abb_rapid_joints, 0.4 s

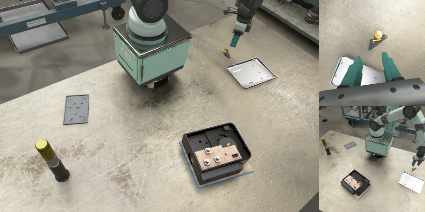R joints -73 48 5 106 -8 27 54, 108 431 98, 1 0 -100, -51 86 0, 44. Camera 662 -489 829, -46 40 -80, 57 82 8
MoveAbsJ [-73.3,48.3,4.7,105.7,-8.4,26.6,53.5], vmax, fine, tool0;
g_MoveTo 44.1;

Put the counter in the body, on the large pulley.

MoveAbsJ [-75.9,51.4,4.6,103.7,-8.6,25.3,54.5], vmax, fine, tool0;
